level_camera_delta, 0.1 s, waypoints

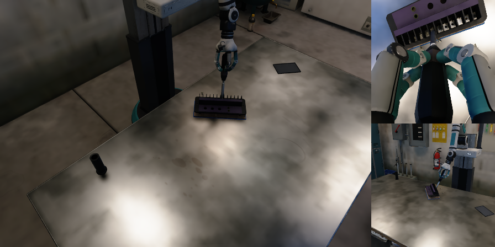R 191 775 1023, -2 92 -40, -19 39 90, 27, tips 0 -20 144, 20 -6 145, 12 17 145, -13 19 145, -20 -6 145. Base. Camera 973, -1 76 65, 100 1 0

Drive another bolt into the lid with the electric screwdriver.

R498497494508500500485t500520488i467522469m475467465r533473466l529506481 B500500500
